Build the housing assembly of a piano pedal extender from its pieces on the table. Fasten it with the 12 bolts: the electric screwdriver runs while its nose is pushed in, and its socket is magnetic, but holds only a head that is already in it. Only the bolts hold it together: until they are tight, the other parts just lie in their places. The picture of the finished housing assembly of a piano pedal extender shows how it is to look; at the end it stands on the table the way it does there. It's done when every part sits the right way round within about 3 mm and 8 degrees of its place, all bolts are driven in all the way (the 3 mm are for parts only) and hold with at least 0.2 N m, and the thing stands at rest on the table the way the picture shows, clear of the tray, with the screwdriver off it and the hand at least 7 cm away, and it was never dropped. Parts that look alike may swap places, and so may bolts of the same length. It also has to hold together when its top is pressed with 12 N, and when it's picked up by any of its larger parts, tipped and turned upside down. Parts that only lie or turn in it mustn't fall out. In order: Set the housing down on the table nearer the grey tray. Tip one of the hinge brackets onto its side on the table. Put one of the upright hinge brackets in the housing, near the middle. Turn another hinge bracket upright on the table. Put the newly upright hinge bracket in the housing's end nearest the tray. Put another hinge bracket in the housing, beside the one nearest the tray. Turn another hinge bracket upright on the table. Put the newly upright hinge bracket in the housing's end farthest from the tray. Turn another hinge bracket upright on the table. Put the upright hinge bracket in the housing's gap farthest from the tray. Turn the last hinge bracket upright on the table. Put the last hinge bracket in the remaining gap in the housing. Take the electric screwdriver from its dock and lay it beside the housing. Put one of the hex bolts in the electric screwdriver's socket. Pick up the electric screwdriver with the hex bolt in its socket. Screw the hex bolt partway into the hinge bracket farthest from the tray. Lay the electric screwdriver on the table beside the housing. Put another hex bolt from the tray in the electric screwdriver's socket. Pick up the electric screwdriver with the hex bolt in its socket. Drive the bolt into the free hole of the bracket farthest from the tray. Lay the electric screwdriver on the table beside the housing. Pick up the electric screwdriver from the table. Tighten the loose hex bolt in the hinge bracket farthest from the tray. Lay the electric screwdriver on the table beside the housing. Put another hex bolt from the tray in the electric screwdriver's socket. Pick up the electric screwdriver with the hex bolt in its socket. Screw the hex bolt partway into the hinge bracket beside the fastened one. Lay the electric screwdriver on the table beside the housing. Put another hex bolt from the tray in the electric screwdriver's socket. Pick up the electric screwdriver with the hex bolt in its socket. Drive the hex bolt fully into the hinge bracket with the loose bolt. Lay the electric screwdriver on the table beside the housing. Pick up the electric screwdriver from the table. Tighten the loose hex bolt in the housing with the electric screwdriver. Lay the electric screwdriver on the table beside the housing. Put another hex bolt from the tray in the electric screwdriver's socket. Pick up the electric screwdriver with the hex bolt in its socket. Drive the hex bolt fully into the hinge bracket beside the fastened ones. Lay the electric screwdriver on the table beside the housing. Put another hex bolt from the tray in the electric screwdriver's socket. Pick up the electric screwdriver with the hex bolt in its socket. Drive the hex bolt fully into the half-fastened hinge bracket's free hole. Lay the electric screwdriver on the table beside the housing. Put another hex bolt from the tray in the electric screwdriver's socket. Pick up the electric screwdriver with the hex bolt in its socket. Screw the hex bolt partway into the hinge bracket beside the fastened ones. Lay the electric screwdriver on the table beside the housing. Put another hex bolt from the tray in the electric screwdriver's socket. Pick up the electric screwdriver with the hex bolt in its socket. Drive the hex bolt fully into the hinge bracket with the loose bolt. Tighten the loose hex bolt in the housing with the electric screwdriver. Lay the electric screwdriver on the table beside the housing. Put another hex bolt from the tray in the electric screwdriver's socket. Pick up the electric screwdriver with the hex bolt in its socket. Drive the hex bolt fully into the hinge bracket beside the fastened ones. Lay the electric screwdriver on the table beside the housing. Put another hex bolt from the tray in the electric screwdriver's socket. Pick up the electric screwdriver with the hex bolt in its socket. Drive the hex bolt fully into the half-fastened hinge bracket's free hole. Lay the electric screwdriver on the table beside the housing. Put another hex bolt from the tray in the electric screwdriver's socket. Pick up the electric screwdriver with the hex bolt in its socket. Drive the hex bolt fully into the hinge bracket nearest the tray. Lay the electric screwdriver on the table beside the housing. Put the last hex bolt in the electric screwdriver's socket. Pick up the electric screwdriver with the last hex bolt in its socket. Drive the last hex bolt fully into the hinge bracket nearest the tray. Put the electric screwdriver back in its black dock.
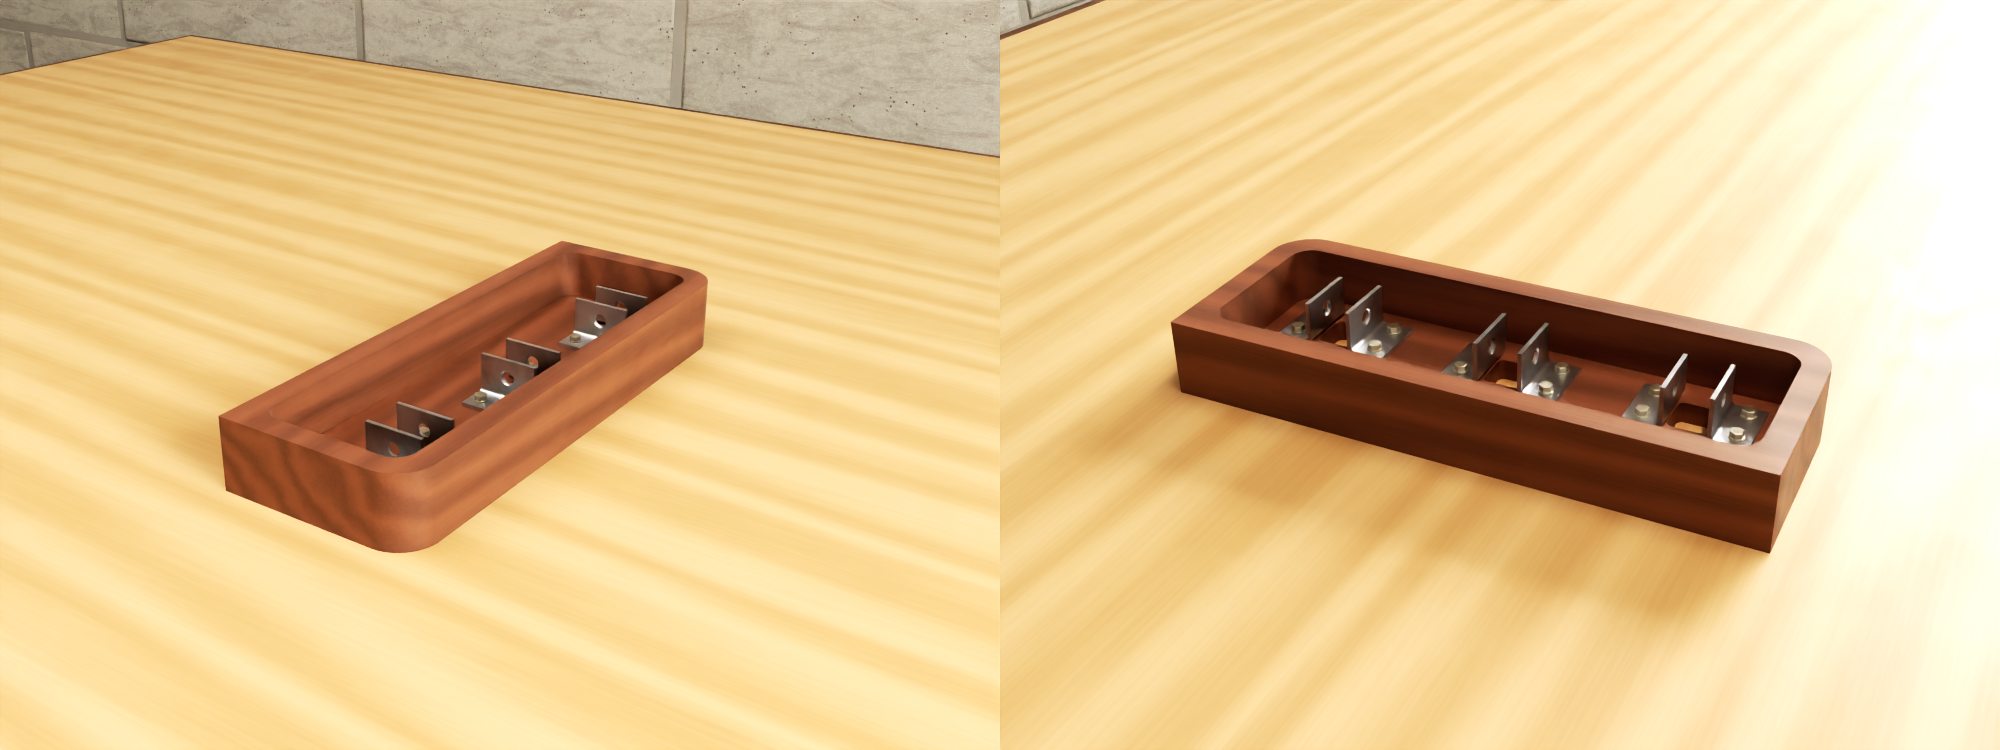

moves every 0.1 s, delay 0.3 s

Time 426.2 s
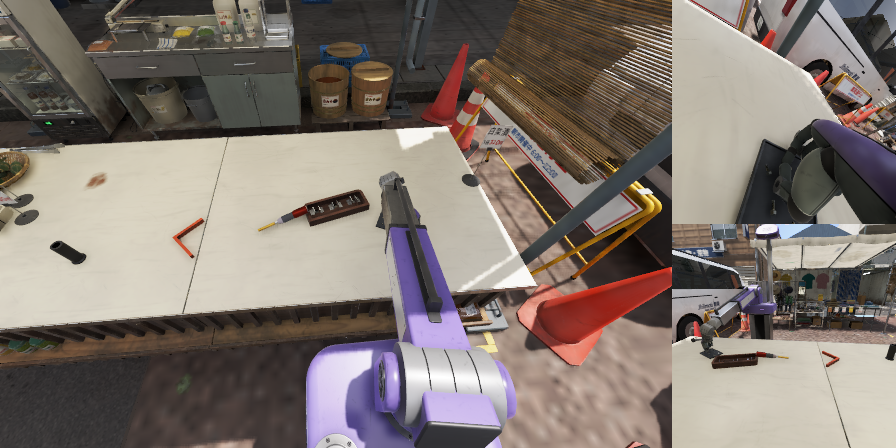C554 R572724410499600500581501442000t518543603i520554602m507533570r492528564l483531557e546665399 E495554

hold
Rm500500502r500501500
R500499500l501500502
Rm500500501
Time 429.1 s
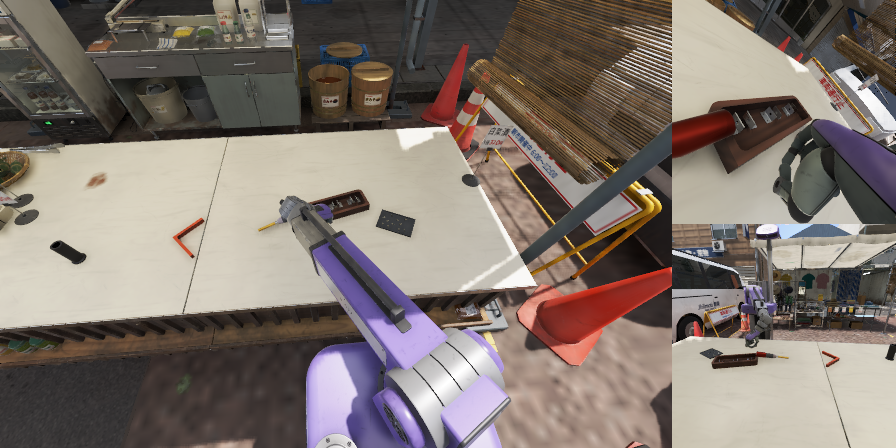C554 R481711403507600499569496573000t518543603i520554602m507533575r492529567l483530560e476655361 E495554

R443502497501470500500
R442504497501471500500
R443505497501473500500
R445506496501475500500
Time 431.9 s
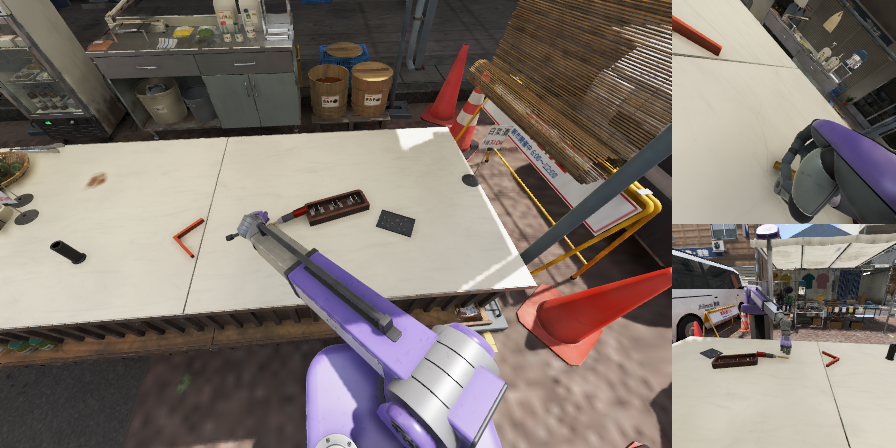C554 R422719401505599509472493596000t517543603i520554602m507533575r492529567l483530560e448663354 E495554

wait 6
R499499500t501502499
R490498498
R481498496
R477501495
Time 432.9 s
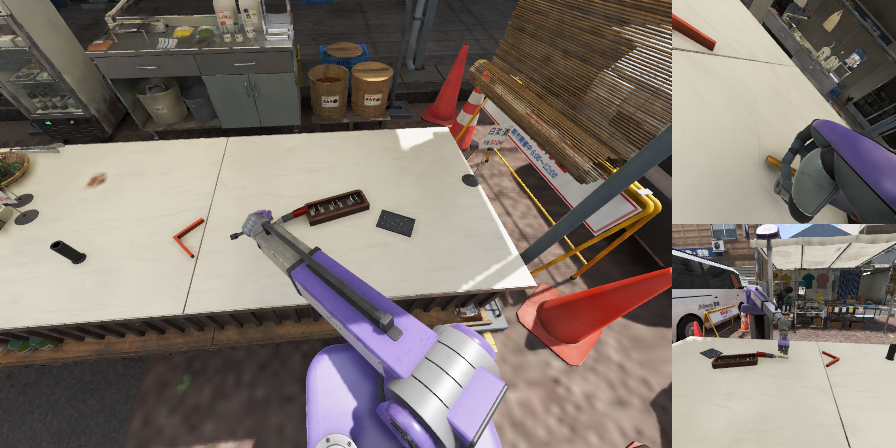C554 R424719402505599509472493596000t517543603i520554602m507533575r492529567l483530560e450663354 E495554

R479505496
R487511499501500500500
R496515502
R502513503
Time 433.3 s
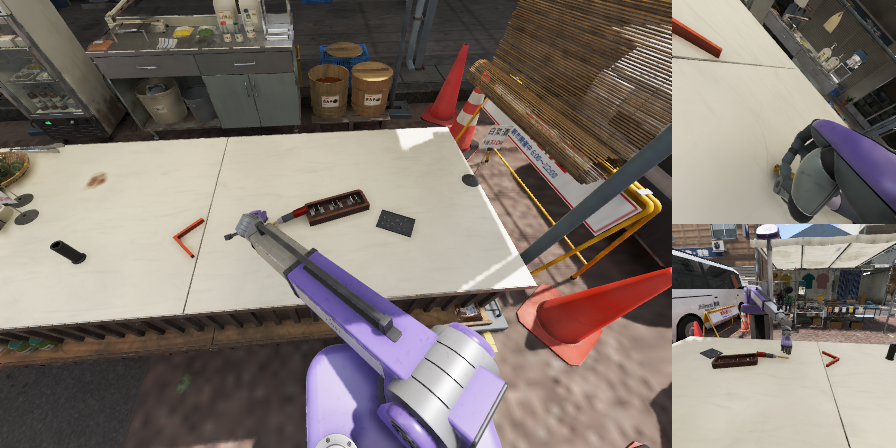C554 R419719401505599509472493596000t518543603i520554602m507533575r492529567l483530560e444663354 E495554

R504508502
R504502501
R503500500
R502498500
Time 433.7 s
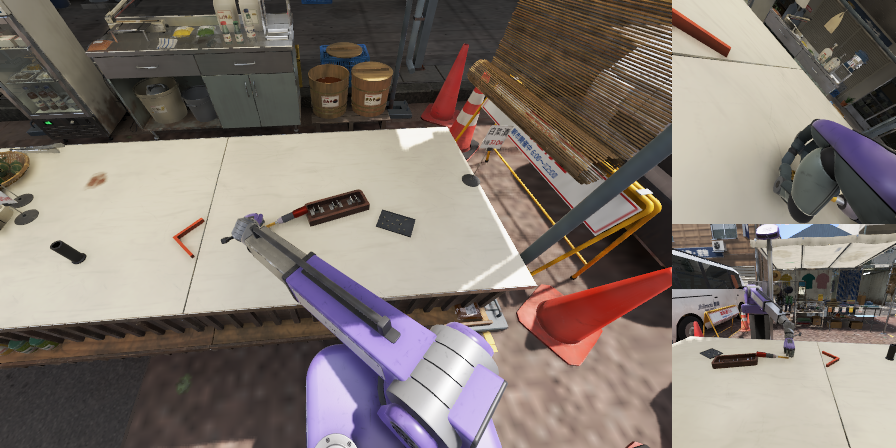C554 R415724401506599510472492596000t518543603i520554602m507533575r492529567l483530560e441667354 E495554

hold
hold
hold
R501500500
R502500500
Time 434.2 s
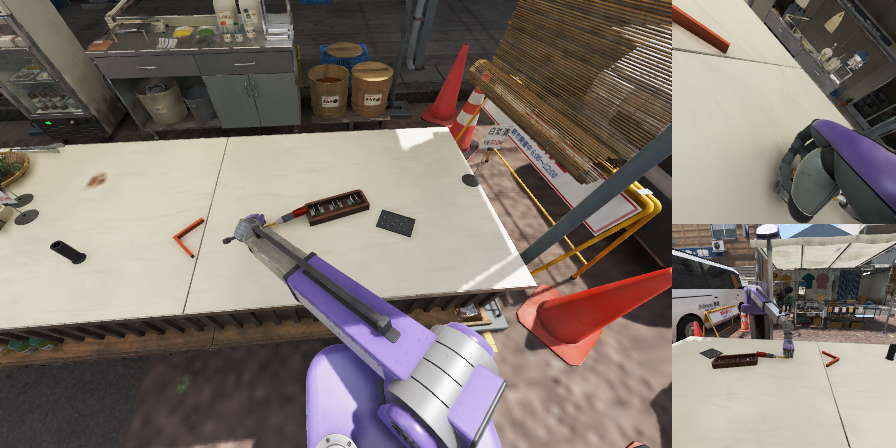C554 R416725401505599510472492596000t518543603i520554602m507533575r492529567l483530560e442668354 E495554

R503500500
R503499500
hold
R502499501500499500500
R502499501500497500500
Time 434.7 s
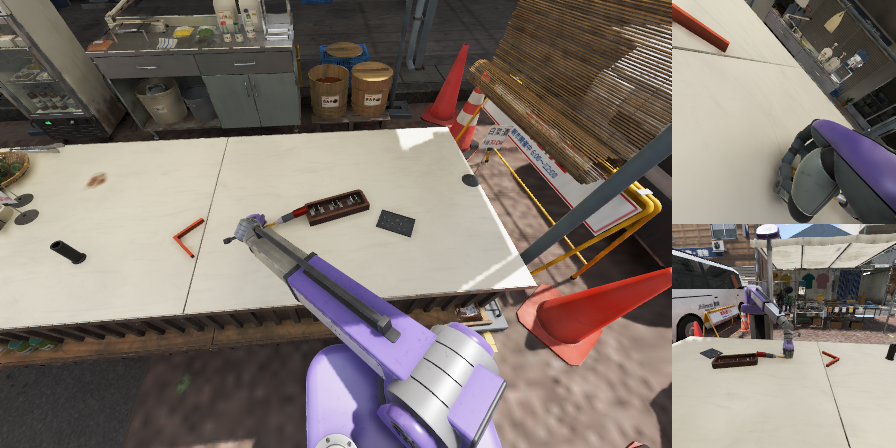C554 R417725402505599510472492596000t518543603i520554602m507533575r492529567l483530560e442668354 E495554

R502499501500494500500
R501498500501492500500
R502498499502492500500
R502499499503493500500
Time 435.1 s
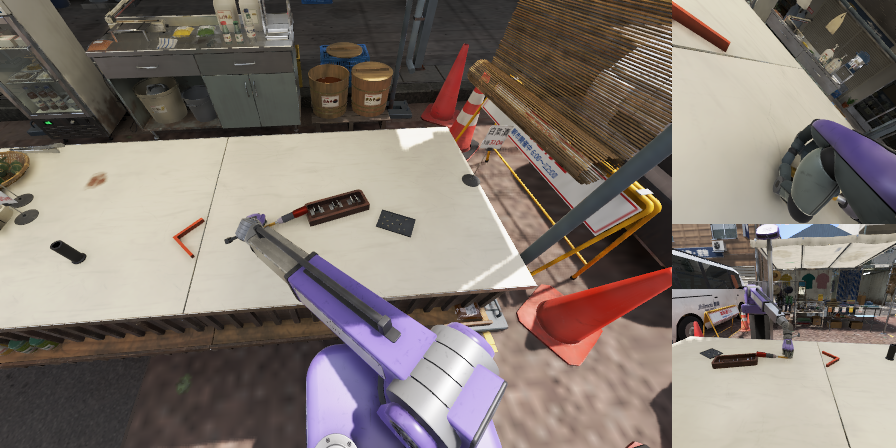C554 R417725402505599510469492595000t518543603i520554602m507533575r492529567l483530560e443668355 E495554

R502499499503496500500
R501499499503498498500
R501499499502500497500
R501499500500501495500
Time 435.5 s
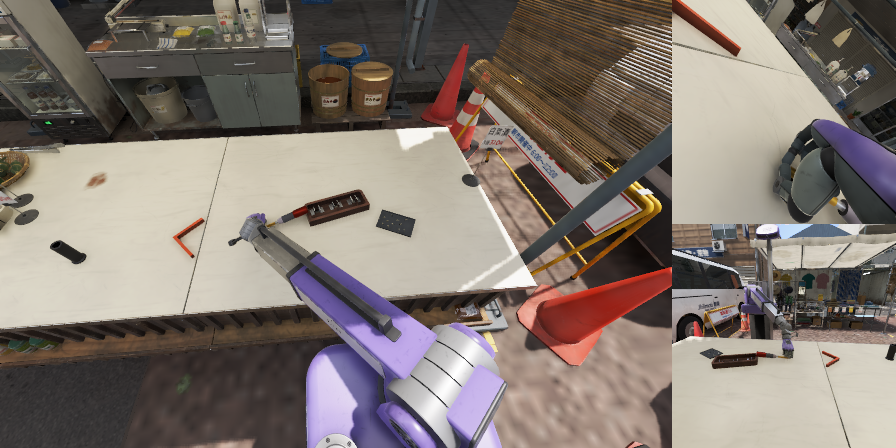C554 R417725402505599513460490591000t518543603i520554602m507533575r492529567l483530560e446669355 E495554

R501499500495503492500
R500499501490504491500
R500499501487504491500
R501498501486504492500
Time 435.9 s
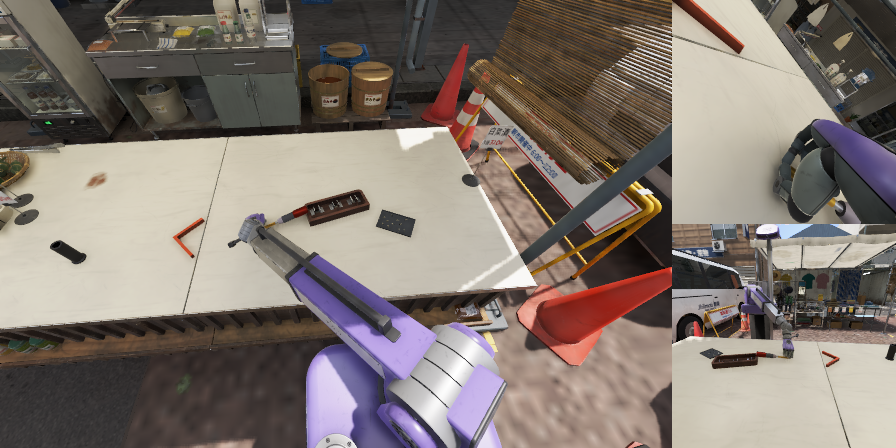C554 R418725402509599514460491591000t518543603i520554602m507533575r492529567l483530560e445669354 E495554

R501498501486504492500
R501499501486504493500
R500499501486504494500
R500498501486504495500
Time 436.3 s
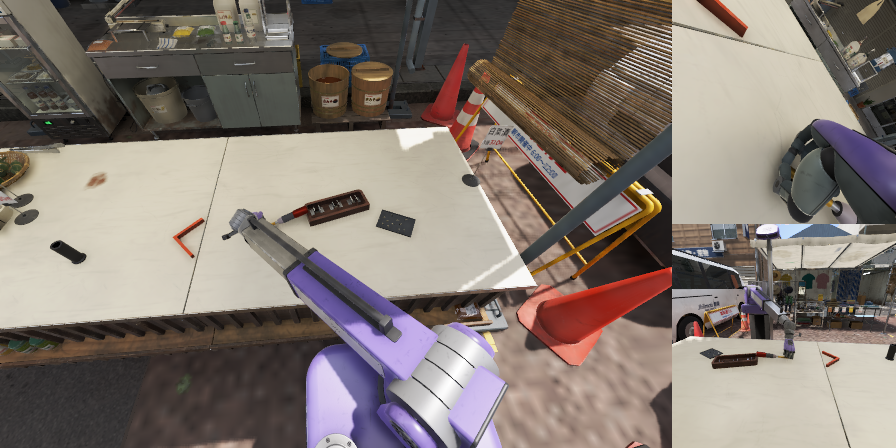C554 R418725402521598497465510593000t518543603i520554602m507533575r492529567l483530560e438665360 E495554

R501498501487503495500
R501498500489503496500
R501498500493502497500
R501499500500501502500t500501500i500499500l500500501
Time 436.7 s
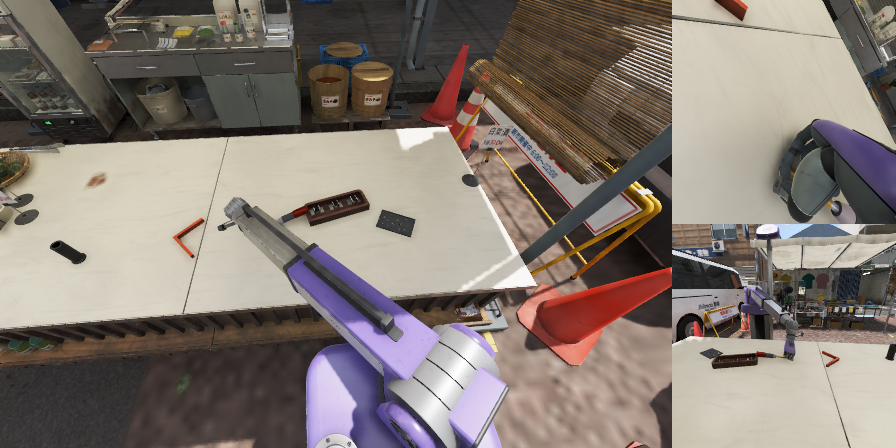C554 R418725401528594478471530591000t518543603i520554602m507533575r492529567l483530560e433662369 E495554

R502499499508499508500t500500499i500501500r500500501l500500501
R502499498512498512500t500499500r500500501l501500500
R501498498511498512500r500500499l501500500
R500499498508499511500t500498500i500501500r500500499
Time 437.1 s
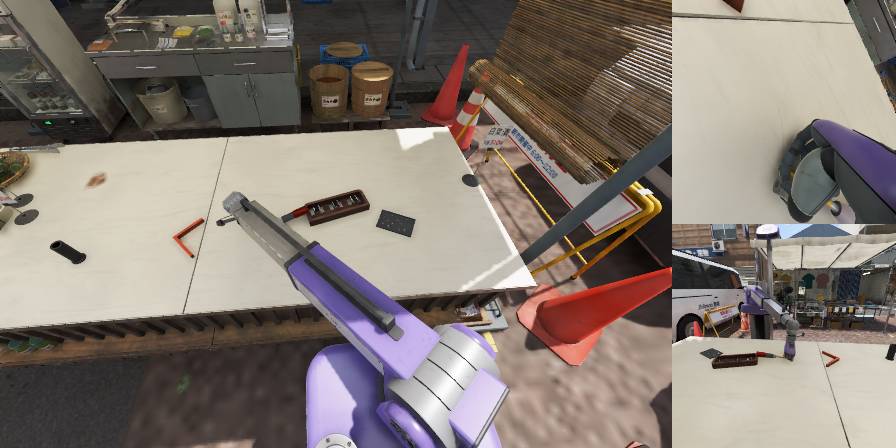C554 R418725401529592472473536589000t518543603i520554602m507533575r492529567l482530560e431661374 E495554

R501499498507499510500t500495502i499505502m500501503r500500503l500500502
R501499498508498510500t500494501i499506502r499502505l500501505
R501499498511497511500m500501503r499502505
R501499498510497509500m499500507r499502504
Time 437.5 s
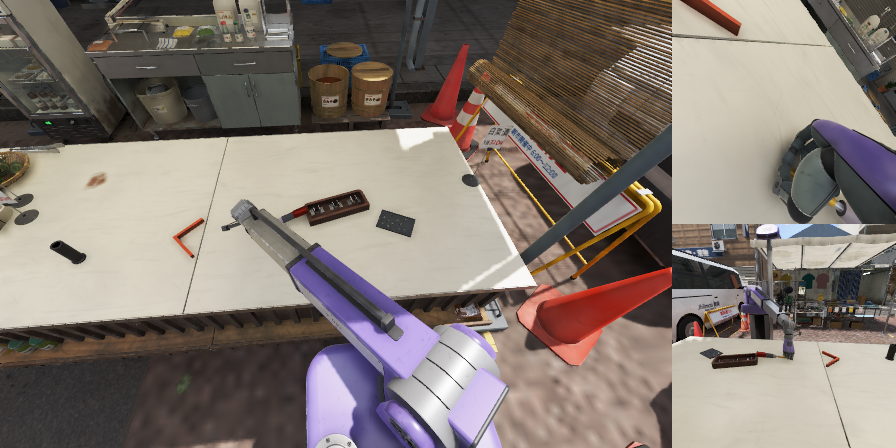C554 R418725401515598485467519592000t518541603i520555602m507533575r492529568l483530560e438662367 E495554

R501500498507498506500m499501506l500501502
R501499499m499501505r500500502l500501502
Rm500501503l500501502
Rm500501503r500500501l500501502
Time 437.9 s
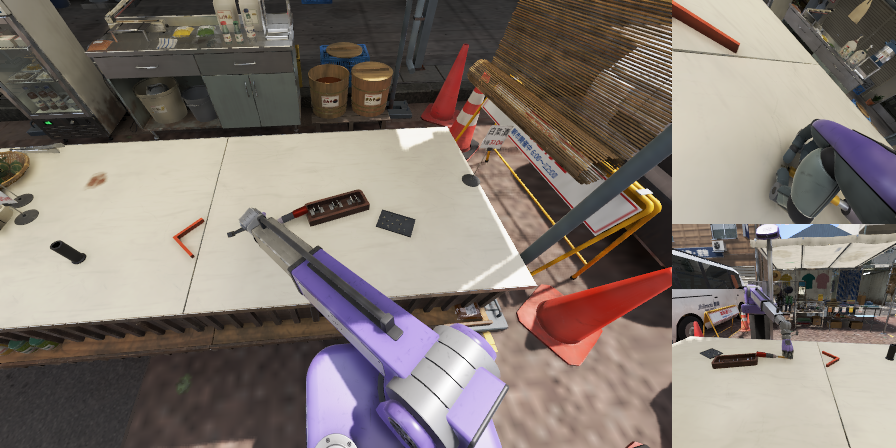C554 R417725401504600497463504593000t518536604i519561604m507534581r491531574l482531565e445665361 E495554

Rr500500502l500501502
Rm500501502
Rm500501501l500500502
Rl500500503
hold
Rl500500501
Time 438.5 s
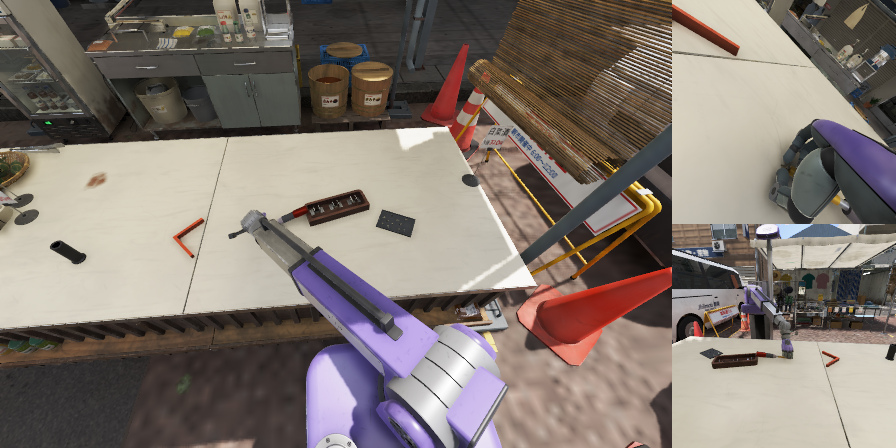C554 R417725401502600499462502593000t518536604i519561604m506536586r491531577l482532569e446666360 E495554

Rl500500501
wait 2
R500499500500501501500
R499499501501503502500
R499500502501503502500
hold
R500501500t500501500i500499500
Rt500503498i500497499m500500498r500499498l501500499
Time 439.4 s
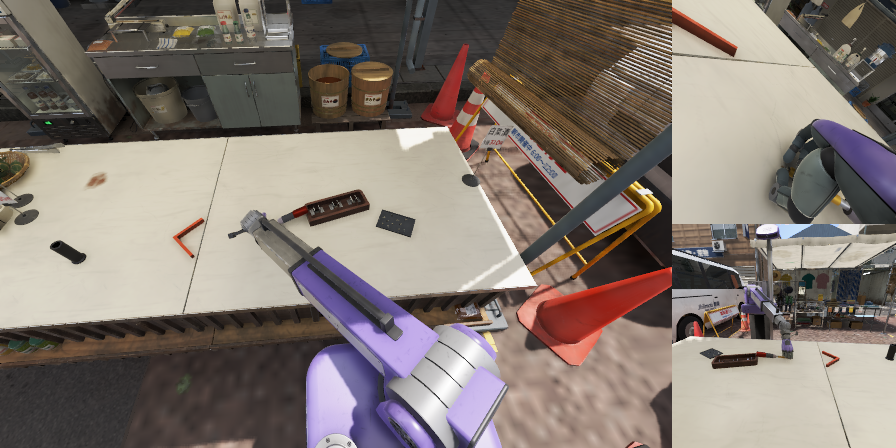C554 R417725402501600499464501593000t518536604i519561604m506536586r491532578l482532570e446666360 E495554

Rt500506497i501495498m500498496r500499496l502499496
Rt500506497i501494497m500498496
Rt500505498m500498496r500499496l502499496
Rt500504499i500497499m500498496r500499496l501500496
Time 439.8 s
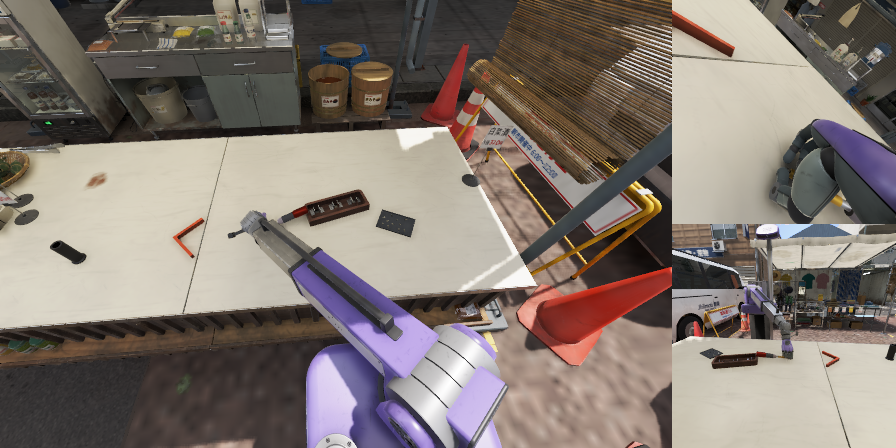C554 R417725402500600500465500594000t518537603i519559603m506536585r491531577l482532569e446667360 E495554

Rt500502500m500499496r500499496l501499496
Rt500503499i500497499m500499496r500499496l501499496
R500500499t501504499i501496499m500499496r500499496l501500496
Ri501496498m500499496r500499496
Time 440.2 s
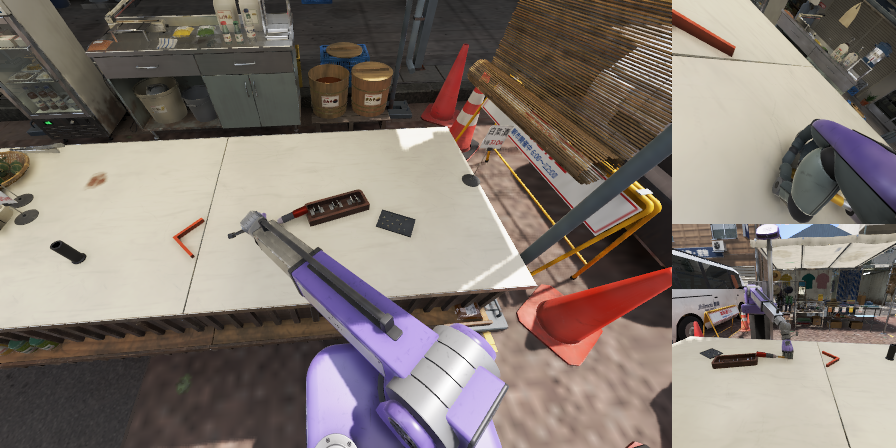C554 R417726402500600499465501594000t518542601i520555602m506533580r491530573l483531563e446667360 E495554

Rm500499496r500499496l500500498
Rt500505498m500499496r500500496l500500498
Rm500500497r500500496
Rm500500497r500500496
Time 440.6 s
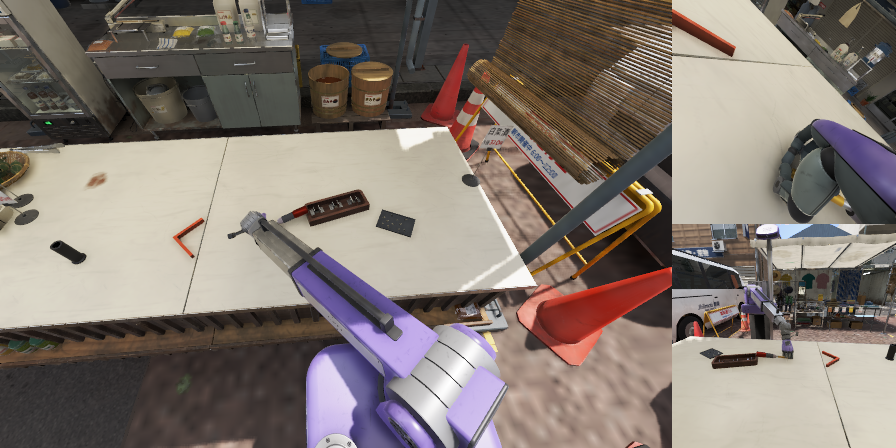C554 R417726402500600500465500594000t518543602i520554602m507532576r492529569l484531559e446667360 E495554

hold
Rm500501498r500500497
R500499499502501499500t501503498i500497498
R500498497507505497500
R500497496510507495500t501502499i500498499
R500497497508506496500
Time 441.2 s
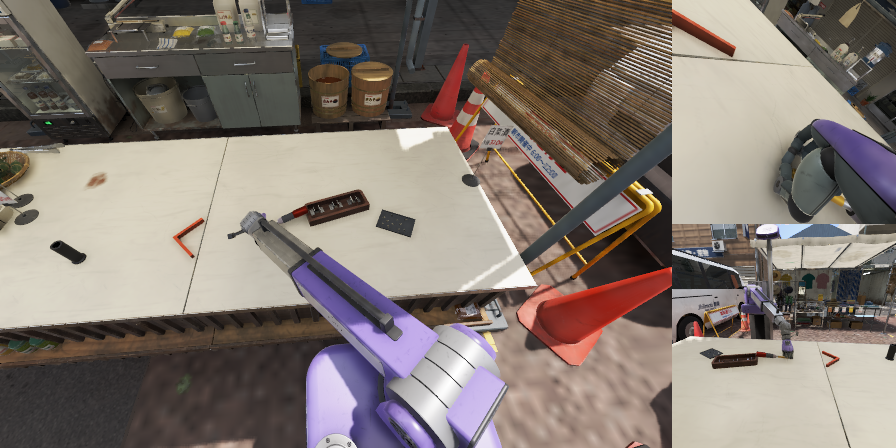C554 R416726402500600500465500594000t518543602i520554602m507532571r492528565l483531556e446667360 E495554

Rm500500501r500501499l501500502
R501498500m500500502
Rl500500503
Rm500500502r500501499
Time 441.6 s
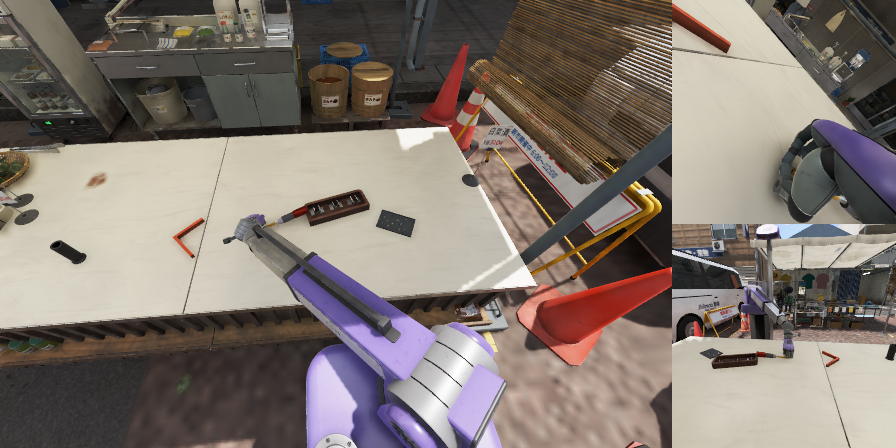C554 R416725401505599509472493596000t518543603i520554602m507533570r492528565l483531556e442668354 E495554

Rm500500502l500500503
R502499500t500501499m500500502r499500500
R503499500
R503499501
Rm500500501
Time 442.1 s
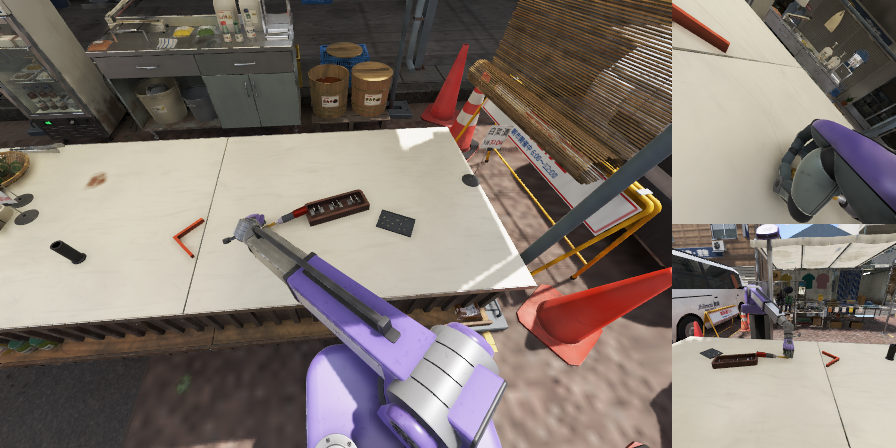C554 R416725401506599509472493596000t518543603i520554602m507532573r492530566l483531558e442668354 E495554

R502500501501499500500l501501502
R502499500501498500500
R502499500500496500500
R501499500500494501500r500500499
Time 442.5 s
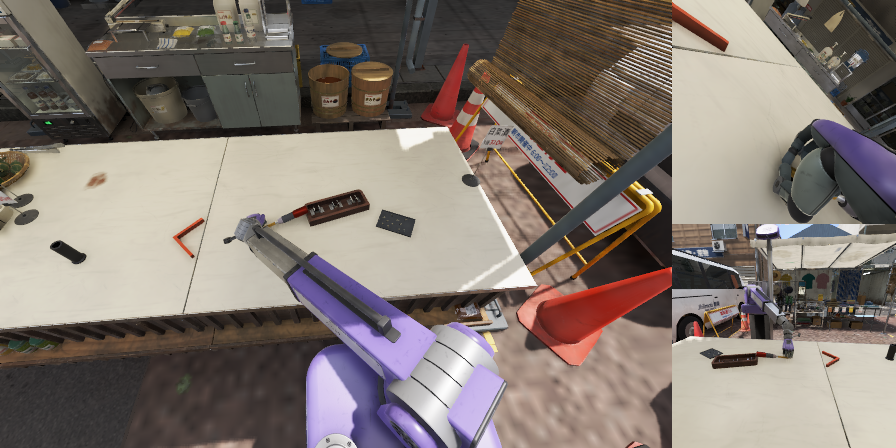C554 R417725402506599509472493596000t518543603i520554602m507532574r492529566l483530559e442668354 E495554

R502499500500493501500
R502499500502492500500l501500501
R501498499503494500500r500500499
R501499499503496499500
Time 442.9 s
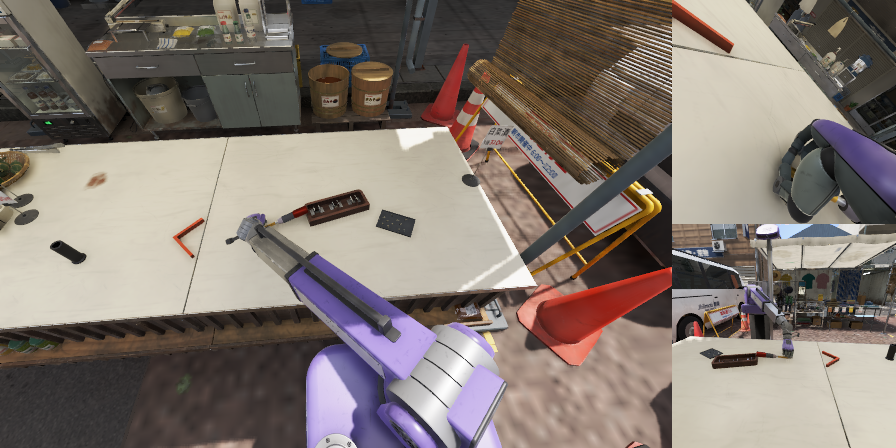C554 R417725402505599510466492594000t518543603i520554602m507532574r492529567l483531560e444668355 E495554

R501500499503499498500
R501500500503500497500m500501501
R501499500499501494500
R501499500494503492500
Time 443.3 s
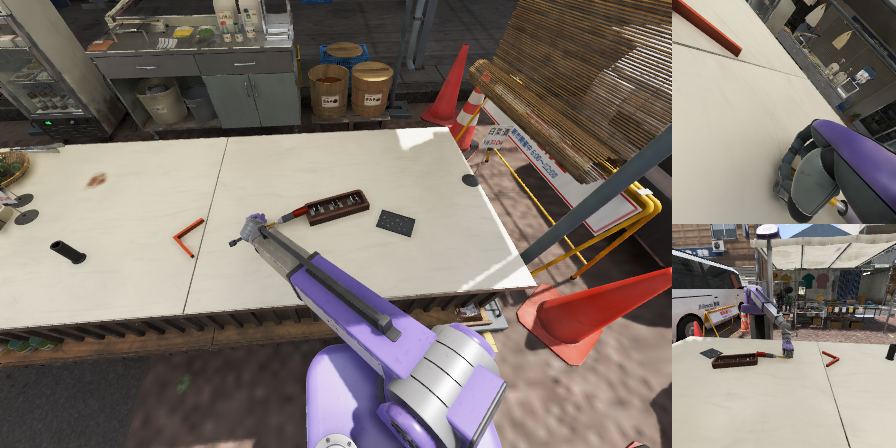C554 R418725402505599514460489591000t518543603i520554602m507532574r492530567l483531560e446669354 E495554

R501499501489504491500
R501499501487504491500
R501499501486504492500
R500498501486504493500
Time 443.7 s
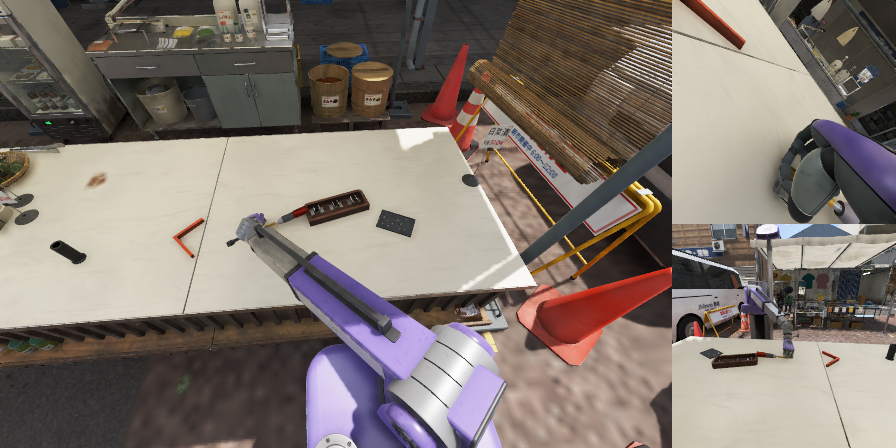C554 R418725402513599510461495592000t518543603i520554602m507533575r492530567l483531560e443668355 E495554

R500499501486504493500
R501499501486503494500
R501499501486503494500
R501498501487504495500
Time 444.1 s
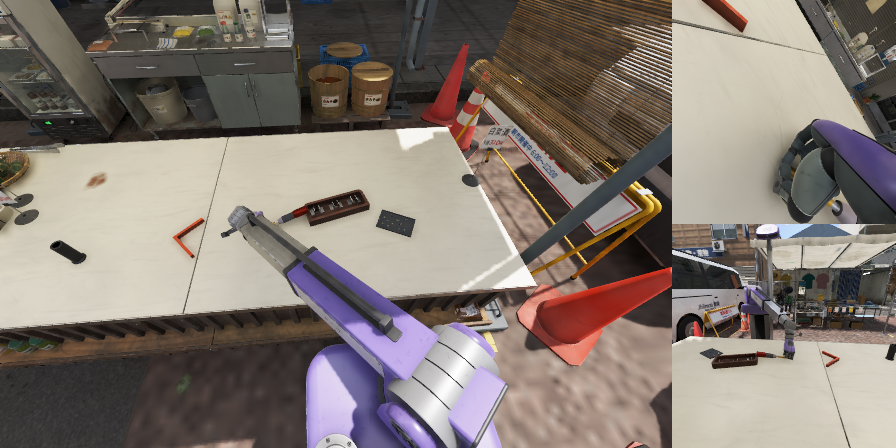C554 R418725402523597492466516593000t518543603i520554602m507533575r492530567l483531560e437664363 E495554

R501498500490503496500
R501498500494502497500
R501499499501500502500t500501500i500499500
R501499499508499508500t500500499i500501500r500500501l501500500
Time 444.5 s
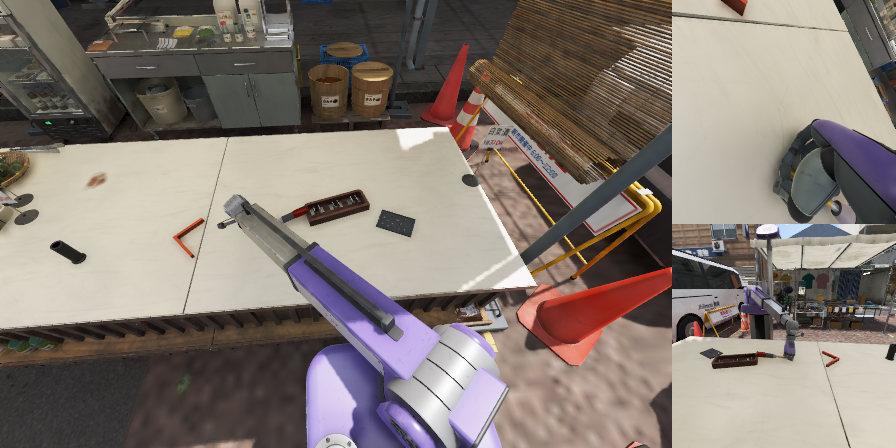C554 R418725401529592474472534590000t518542603i520554602m507533575r492530567l483531560e432662372 E495554

R501498498512498512500t500499500r500500501l500499500
R501498498510498512500r500500499l499500500
R501499498508499511500t500498500i500501500r500500499l500501500
R501499499507499510500t500494501i499505502m500500504r500500503l500501505
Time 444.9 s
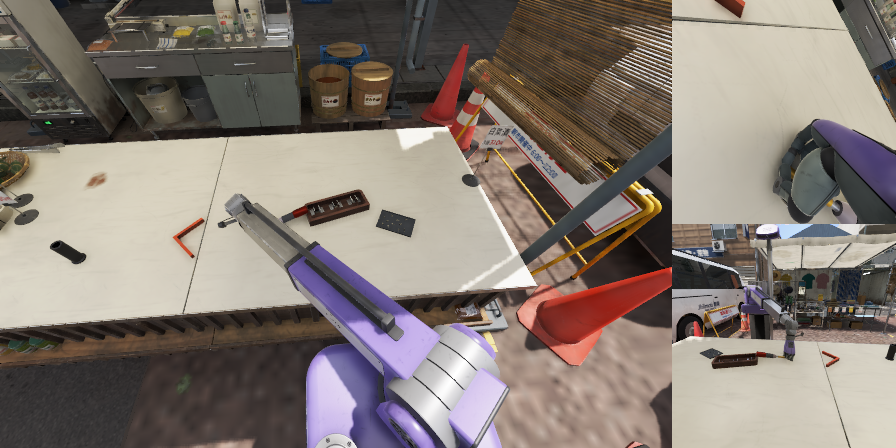C554 R418725401525594477471530591000t518542603i520554602m507533575r492530568l483531560e433662372 E495554

R501499498508498511500t500494502i499506502m500502507r500500503l500501506
R501499498511497511500m500502506
R501499498510497509500t500498501m500503505r499501503l501500505
R501499498506499505500m500501503r499501503l501500505
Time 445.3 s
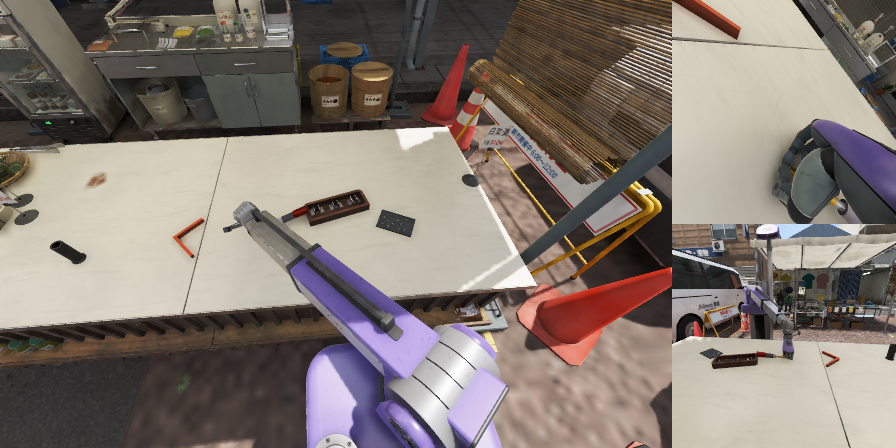C554 R418725401512598488466516593000t518539603i519557603m507533577r492529569l482531562e440663366 E495554

Rm499501503r499501503
Rr500501503
Rm500501502r500501503l500501502
Rm500500502
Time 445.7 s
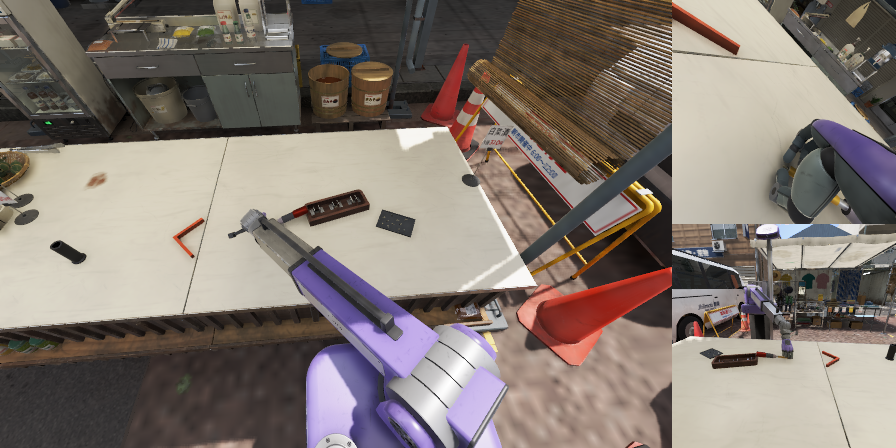C554 R418725401503600498462503593000t518536604i519561604m507536583r492530574l482531568e446666360 E495554

Rm500500502l500501502
Rr500500501l501501501
Rm500500501
hold
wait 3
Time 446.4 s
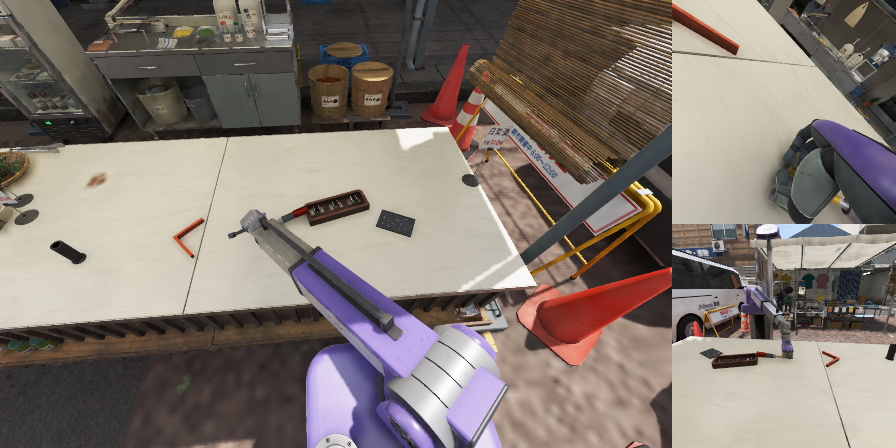C554 R418725401503600498463503593000t518535604i519561604m506536587r492531578l482532570e446666360 E495554

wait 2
R501497499
R501493499
R502487499501499502500
R505482501
R511477502501499502500
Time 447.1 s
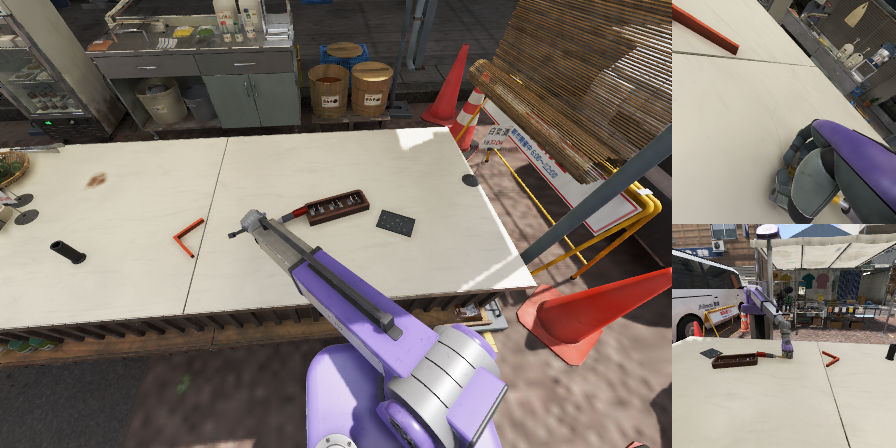C554 R418725401503600498463503593000t518535604i519561604m506536587r492531578l482532570e446666360 E495554

R517474503
R523473504
R525476504
R522483505
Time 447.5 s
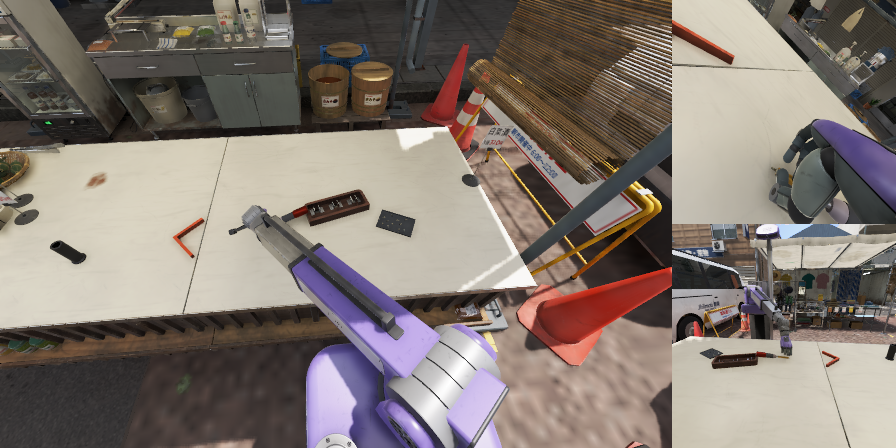C554 R420718402500600499462501592000t518535604i519561604m506536587r492531578l482532570e449661359 E495554

R518488505
R510494504
R505497501
hold
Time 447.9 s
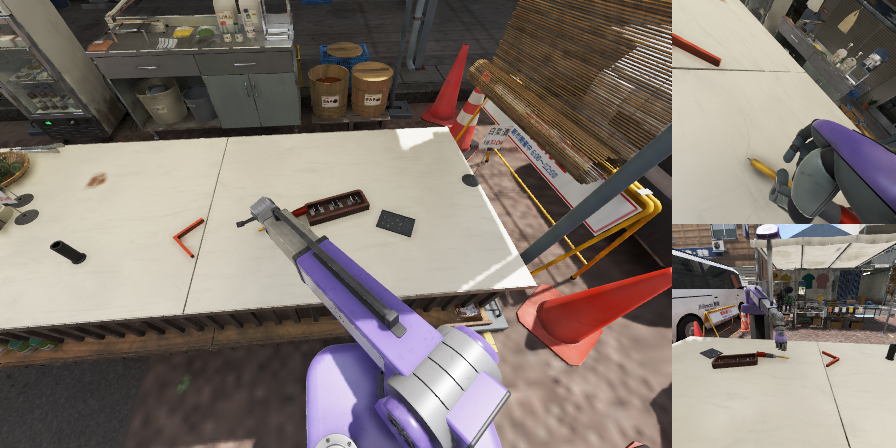C554 R428710403500600499461501592000t518535604i519561604m506536587r492531578l482532570e457654360 E495554

hold
hold
hold
hold
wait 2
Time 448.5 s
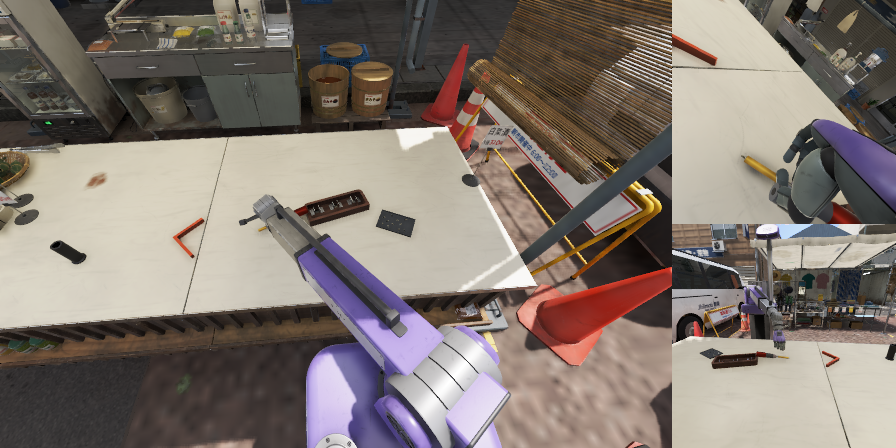C554 R430709404500600499461501592000t518535604i519561604m506536587r492531578l482532570e459652361 E495554

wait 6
Rt500499500i500501501
Rt500494506i499508509m499504508r499500502l500500501
Rt500481514i498522516m498516523r498506519l499503511
Rt499466517i501535514m497545535r496533540l495518528
Rt497462512i502531507m498555529r497559540l491548533
Rt499475505i504522500m500547514r498561524l489561519
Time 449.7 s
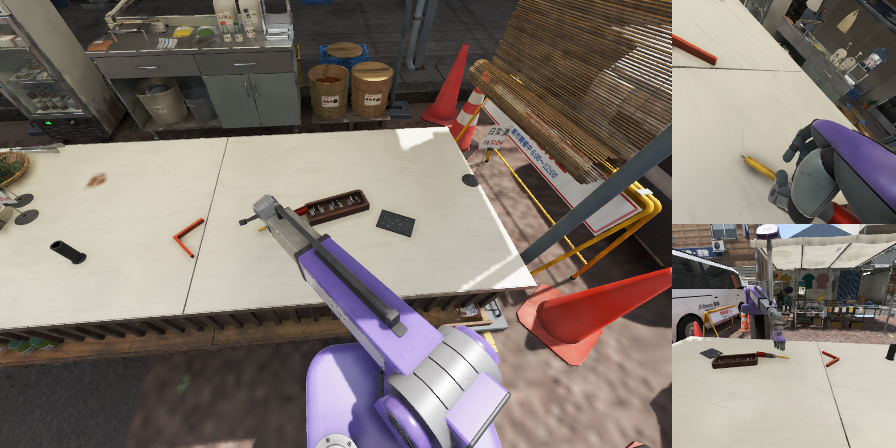C554 R430709404500600499461501592004t518532607i518565609m506538591r491531580l482532571e459652361 E495554

Rt500485500m501527502r500542505l494551502
Rt500494500m500516499r500522496l499524495
Rt499497499m500509499r500511497l501511495
hold
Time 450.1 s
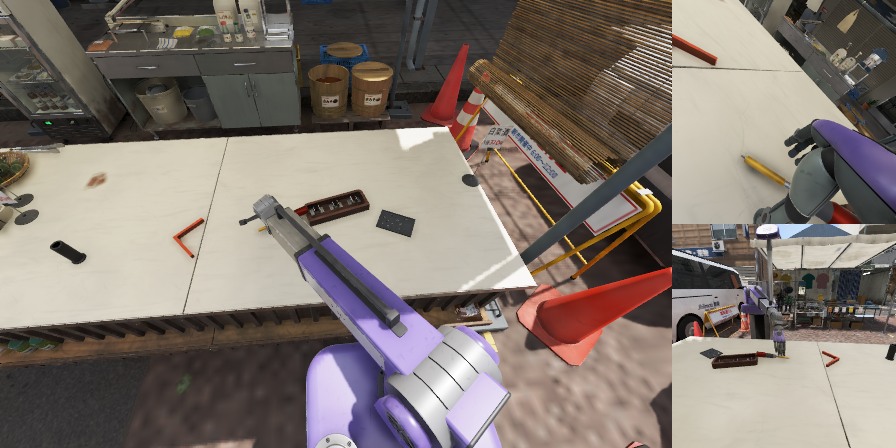C554 R430709404500600499461501592088t516494623i520601620m504594624r488590623l472583606e459652361 E495554

R502498500500500501500t499502500i500499501m500499500r500501499l500499501
R509496504500498506500t499505500i500496501m500494500r500495500l500494503
R517493508501496512500t500508500i500493502m500491500r500491500l500491504
R523493509501493517500t500510500i500490503m500489500r500490500l501491504
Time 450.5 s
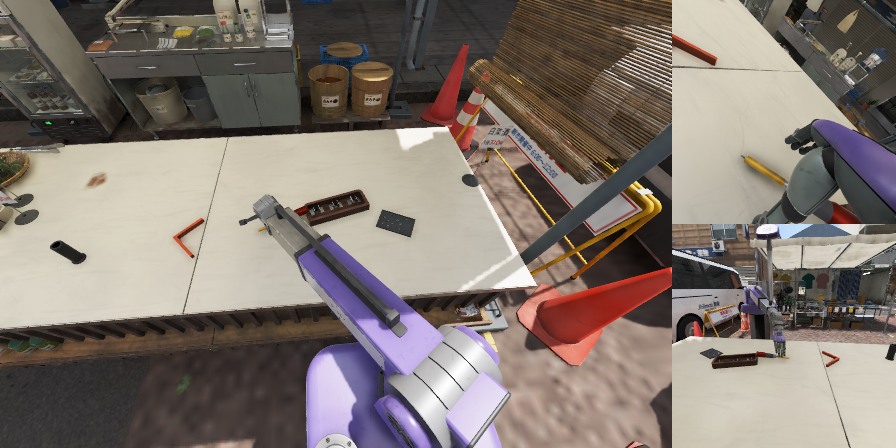C554 R430709404500600499461501592093t516491622i521603619m504605623r488606620l472601599e459652361 E495554

R524494509501492519500t500511500i500493502m500489500r500489500l501493503
R525496509500492521500t500511500i500494502m500489500r500490500l500494502
R525497510500493521500t500511500i500493501m500489500r500490500l500498501
R526499510499493521500t500508500i500491501m500495500r500497500l500497501
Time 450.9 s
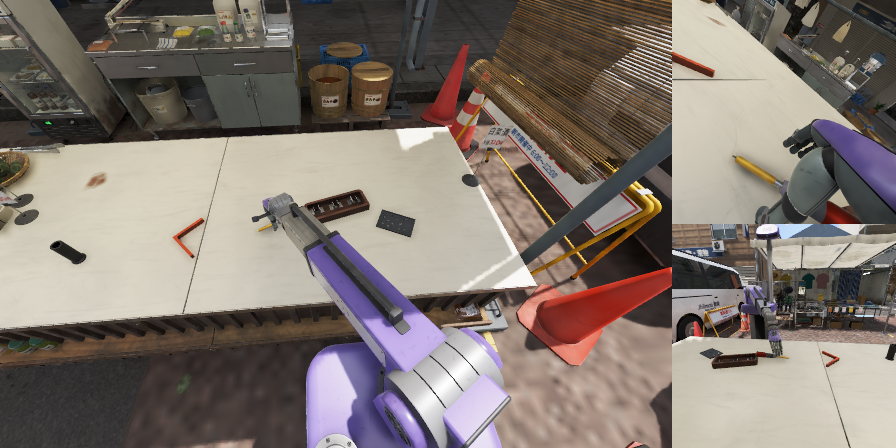C554 R435707407485599499456494590080t515500622i521595622m504595623r488595620l472591604e469653363 E495554

R526500510499492520500i500496501m500496500r500497500
R525501510499493518500t500499500i500496500r500497500l500497501
R523501510499494516500t500499500i500497500
R515500506499496510500t500501500
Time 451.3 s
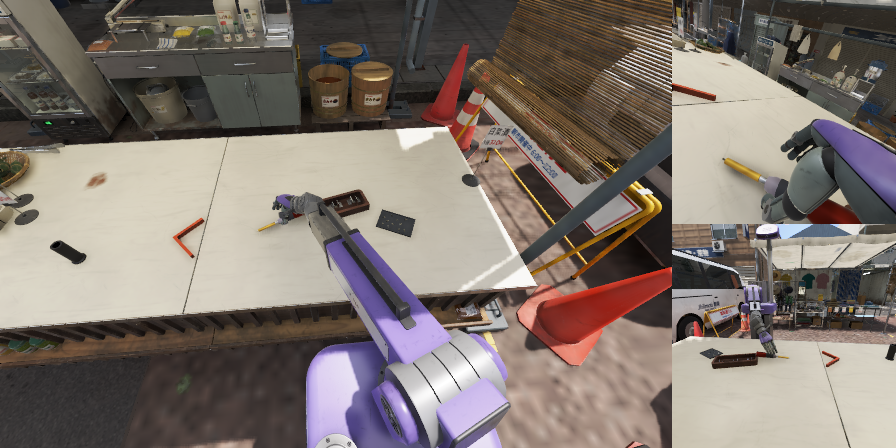C554 R443706410459591496451482585059t515511622i521586623m504584623r488586620l472586605e487658368 E495554

R508499503t500502500i500501500m500499500
Rt500509499i500497500m500497499
R501499499t501514498i500494500m500495499
Rm500496499
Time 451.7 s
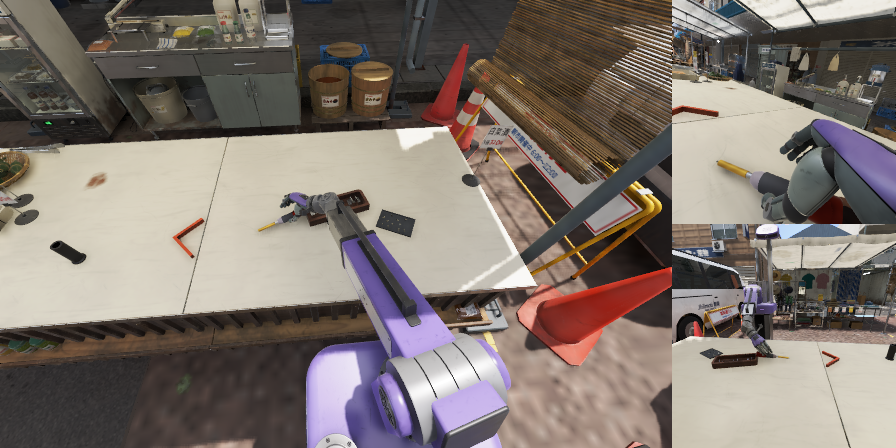C554 R449706414444583492449473581056t515512622i521583623m504582623r488583620l472584606e501665374 E495554

Rt499494501i500501500m500502501
Ri500504500m500504501
Rt499490501
hold
